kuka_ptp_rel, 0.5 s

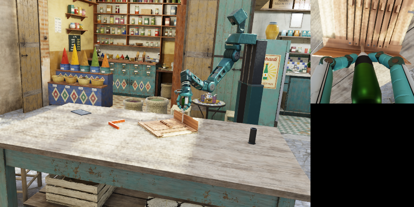R joints -26 39 81 31 -94 130, 534 280 140, 4 -2 -100, -10 -100 2, 23, tips 0 -19 151, 18 11 151, -18 10 151. Torso joints 641. Base. Camera 1077 2058 605, -18 -96 -23, -98 17 5

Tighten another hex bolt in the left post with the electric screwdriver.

PTP_REL {A1 2.17, A2 -0.55, A3 1.36, A4 0.72, A5 -0.71, A6 0.09}
GRIP(8.1)
